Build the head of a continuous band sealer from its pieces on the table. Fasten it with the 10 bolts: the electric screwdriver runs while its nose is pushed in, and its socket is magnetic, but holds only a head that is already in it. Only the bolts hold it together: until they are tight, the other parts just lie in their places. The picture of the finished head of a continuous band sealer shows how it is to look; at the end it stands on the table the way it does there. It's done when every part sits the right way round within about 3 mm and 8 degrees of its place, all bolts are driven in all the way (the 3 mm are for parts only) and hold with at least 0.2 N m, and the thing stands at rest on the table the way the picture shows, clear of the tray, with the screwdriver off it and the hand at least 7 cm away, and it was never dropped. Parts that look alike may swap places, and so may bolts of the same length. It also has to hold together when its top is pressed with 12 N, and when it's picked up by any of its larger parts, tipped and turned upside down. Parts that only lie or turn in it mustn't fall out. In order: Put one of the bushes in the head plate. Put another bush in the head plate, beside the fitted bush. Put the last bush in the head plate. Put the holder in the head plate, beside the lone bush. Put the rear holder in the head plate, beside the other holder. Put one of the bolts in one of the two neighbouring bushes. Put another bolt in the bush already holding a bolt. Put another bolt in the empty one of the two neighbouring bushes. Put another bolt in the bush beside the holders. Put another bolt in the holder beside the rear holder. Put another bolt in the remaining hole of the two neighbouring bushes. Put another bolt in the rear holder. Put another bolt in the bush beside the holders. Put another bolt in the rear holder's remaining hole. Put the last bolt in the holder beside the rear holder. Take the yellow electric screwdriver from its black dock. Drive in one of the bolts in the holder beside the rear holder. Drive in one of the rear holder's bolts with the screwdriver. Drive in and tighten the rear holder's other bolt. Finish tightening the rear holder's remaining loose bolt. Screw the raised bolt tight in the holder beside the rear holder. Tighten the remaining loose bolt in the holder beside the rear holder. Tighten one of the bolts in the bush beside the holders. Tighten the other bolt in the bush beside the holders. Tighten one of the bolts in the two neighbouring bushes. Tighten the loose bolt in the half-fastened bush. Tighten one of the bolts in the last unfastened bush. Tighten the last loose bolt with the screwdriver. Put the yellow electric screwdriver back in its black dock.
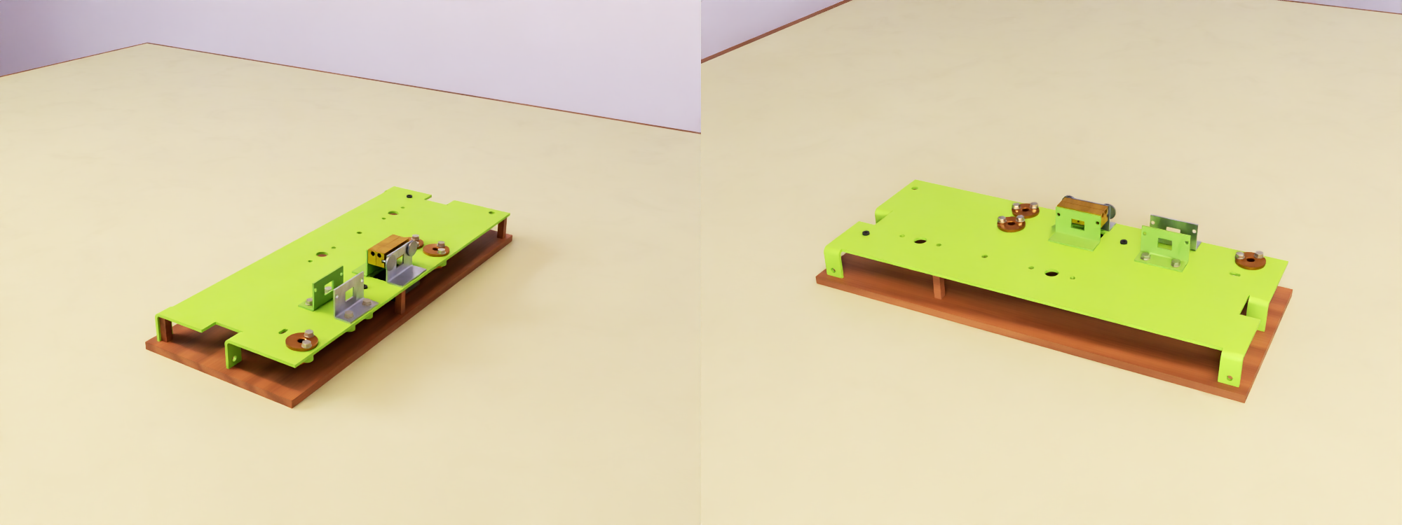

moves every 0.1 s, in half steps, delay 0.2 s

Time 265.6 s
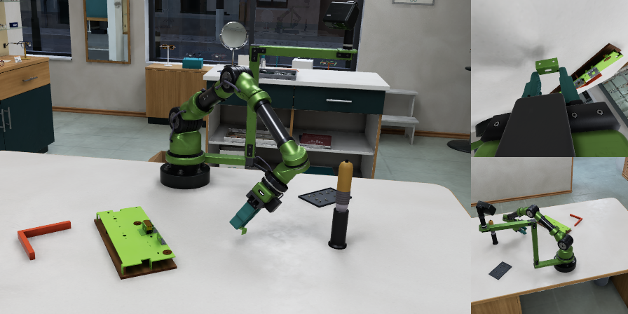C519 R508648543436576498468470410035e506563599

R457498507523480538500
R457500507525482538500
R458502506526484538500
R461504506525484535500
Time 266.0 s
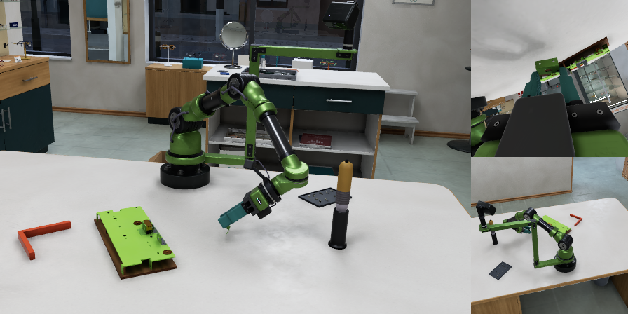C519 R498647545417556497490480402035e512568600

R465508504522488530500
R473514503516492522500
R485516503508496512500
R496516502
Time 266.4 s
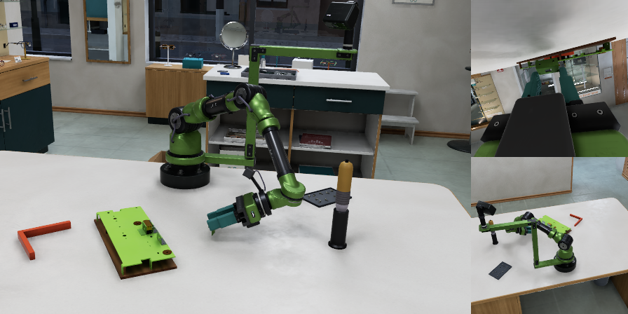C519 R491648546407538496502496400035e516575599

R500514500502500501500
R502510501
R503506500500500497500
R506502500
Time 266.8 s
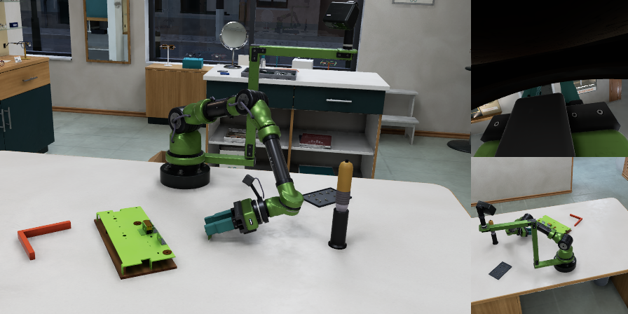C519 R489651546405532496504500400035e518579599

R508502499500500494500
R510502501500500494500
R507504501500500494500
R508504499501500496500
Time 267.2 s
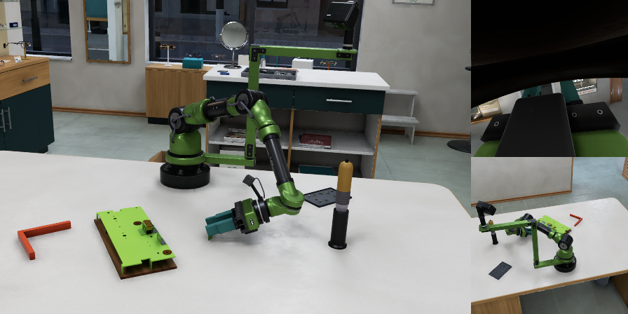C519 R490652546406534496504500400035e518579599

R507504501501500496500
R507504501500500494500
R507506501500500494500
R507506501500500494500
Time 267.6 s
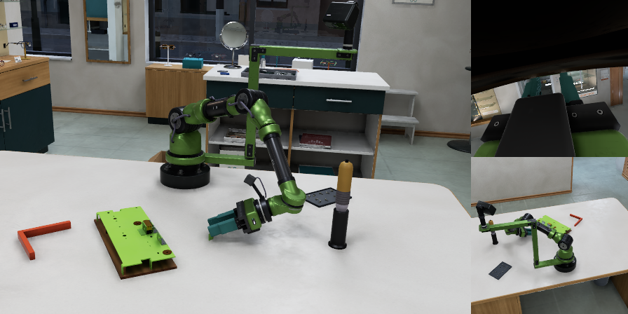C519 R491652546407537496504500400035e517578599

R506506500501500496500
R506506500501500496500
R503508500
R500510500
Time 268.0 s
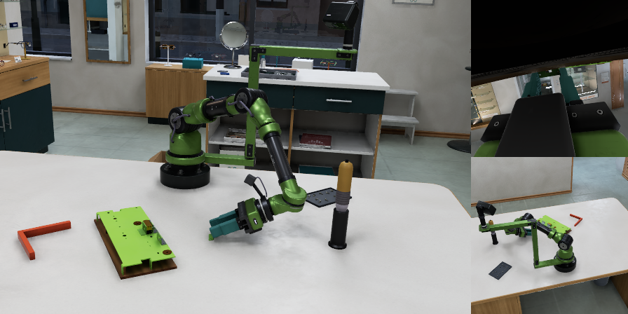C519 R493653546408540496504500400035e517578598

R500512500
R500512500
hold
hold
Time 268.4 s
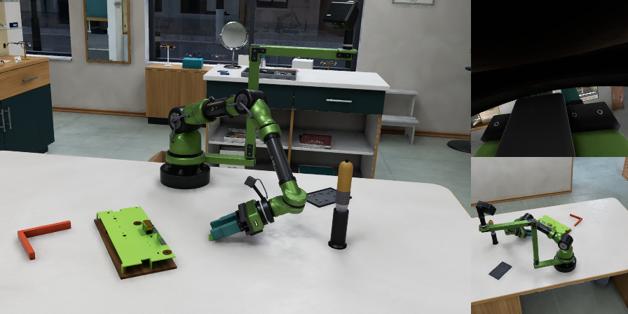C519 R493655546408540496504500400035e517579598

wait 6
R497504500501500498520
hold
hold
hold
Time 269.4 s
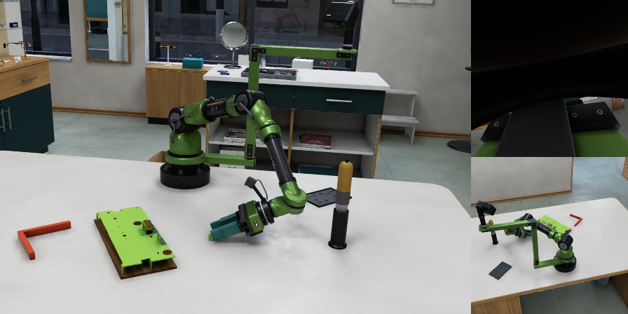C519 R493655546409540496504500400035e517579598

hold
hold
R500496500
R500486500
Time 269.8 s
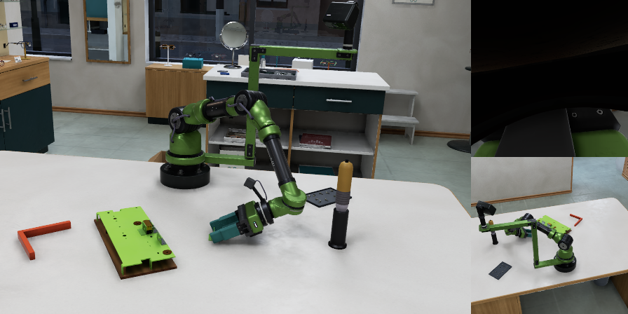C519 R493656546409541496504500400055e517579598

R500476500
R501472498
R503478500
R502490501
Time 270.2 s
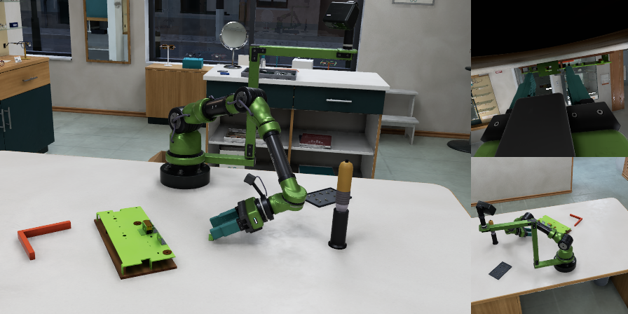C519 R493652546409541496504500400055e517577599

hold
hold
hold
hold
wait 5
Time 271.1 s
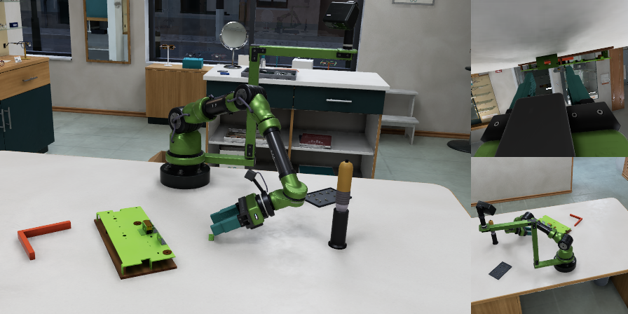C519 R493650547409541496504500400055e516575599

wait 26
R500498500
R500490500
R498482499500500497500
R498480499499500489500
R499484502500500482500
R502492501501500474500
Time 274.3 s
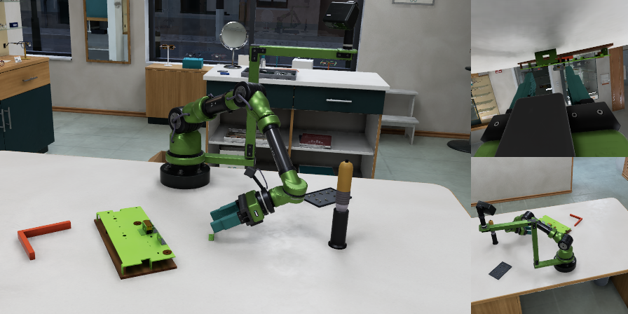C519 R493648546410542496504500400055e516574600

R500498500502502467505
R500502500502502464500
R500502500500500463500
R501504498500500463500
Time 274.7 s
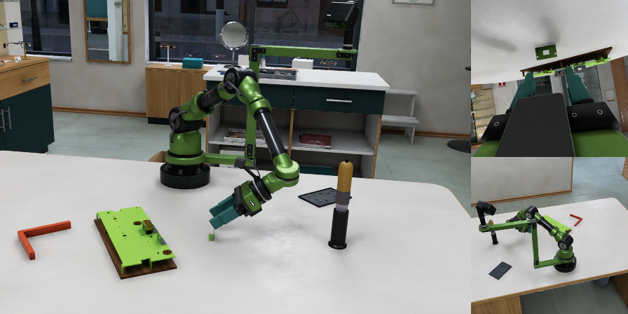C519 R493646546420560497503500400055e509564600

R501504498502502464497
R502502501502502464500
R500502500501500462500
R500502500501500462500
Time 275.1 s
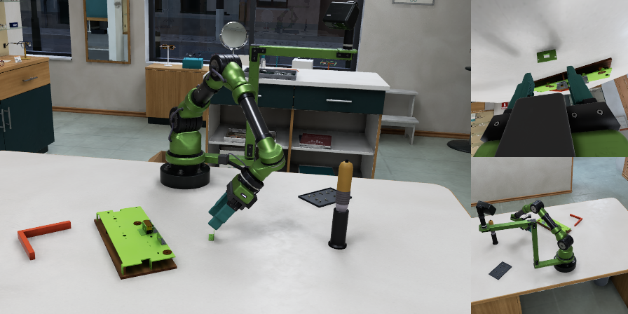C519 R493647546437577498503500400060e498555601

R500502500502502464500
R500504500502502464500
R500506500502500467500
R500510500500500476500
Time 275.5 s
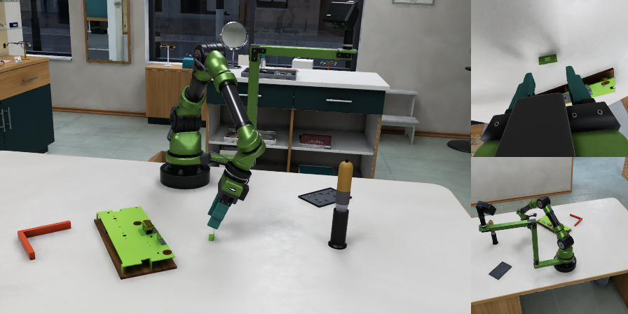C519 R493647546463593499502500400057e487548602

R501514498500500484500
R500516500
R502514501
R502508501
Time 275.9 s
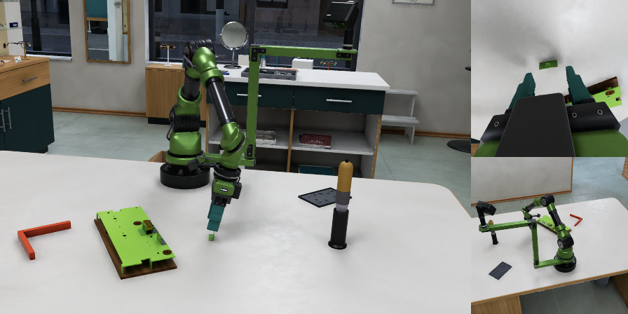C519 R493650546479598500502500400057e480546602

hold
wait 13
R500504500
R500510500
R500518500
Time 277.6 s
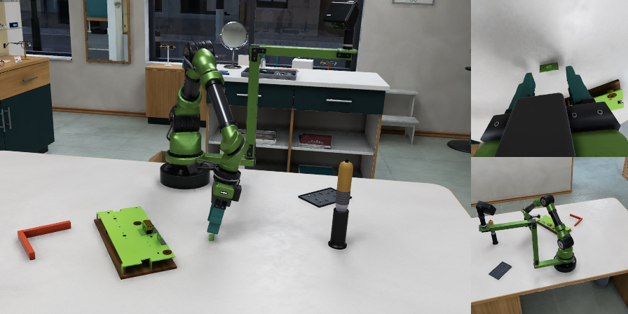C519 R493651546479598500502500400057e480547602

R500526500
R502526501
R502518501
R500512500500500497500
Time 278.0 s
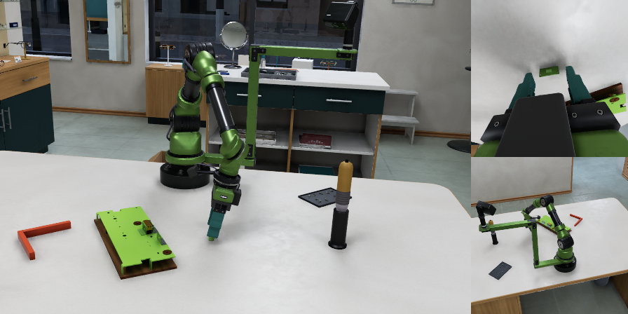C519 R493655546479598500502500400057e480548600

hold
R500500500500500500500
R500498500500500500460
R500500500500500500460
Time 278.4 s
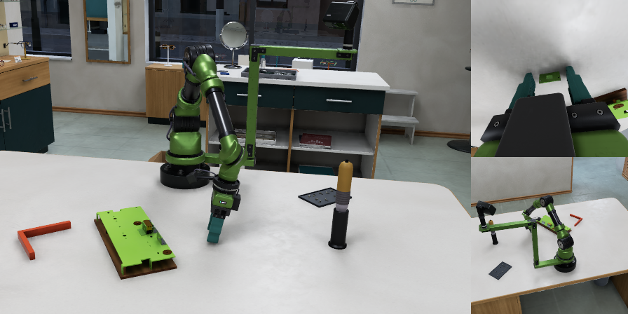C519 R494658546480598500502500400057e480549599

R500500500500500500460
hold
R500500500500500500460
R500500500500500500461
